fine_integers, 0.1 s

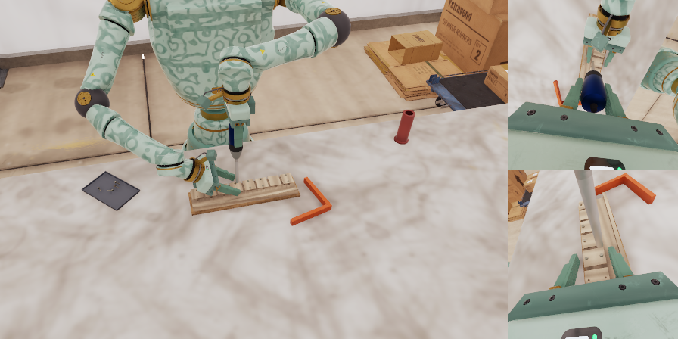R 472 -23 795, -1 81 -59, 100 1 0, 54. L 487 -12 985, 0 -2 -100, -100 -1 0, 37. Base. Camera 1365 -165 1711, -71 16 -69, 22 98 0
47166,-2255,79523,-16428,-16645,-8324,5374,48747,-1197,98521,22177,-21996,238,3709,0,0,0

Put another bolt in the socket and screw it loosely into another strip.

47187,-3280,80669,-16430,-16657,-8334,5374,48724,-1207,98641,22182,-22000,230,2698,1,3,0
